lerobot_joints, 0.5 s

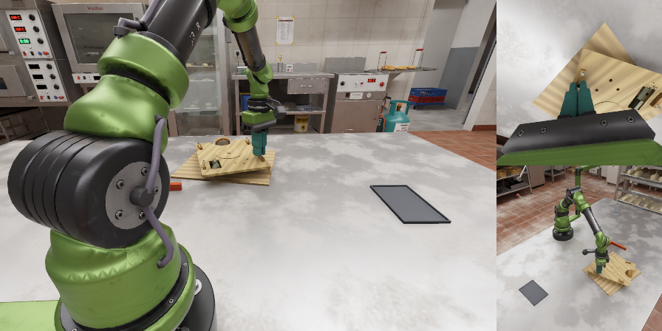R joints 24 43 7 82 -23 66 -76, 472 -173 58, 0 0 -100, -67 74 0, 6. Camera -174 -122 314, 90 -2 -43, -3 -100 -1
{"j1.pos": 24.4, "j2.pos": 42.5, "j3.pos": 6.6, "j4.pos": 81.6, "j5.pos": -23.3, "j6.pos": 65.7, "j7.pos": -76.4, "grip.pos": 7}

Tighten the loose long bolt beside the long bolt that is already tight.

{"j1.pos": 18.2, "j2.pos": 43.1, "j3.pos": -3.5, "j4.pos": 80.4, "j5.pos": -15.4, "j6.pos": 66.3, "j7.pos": -38.1, "grip.pos": 6}
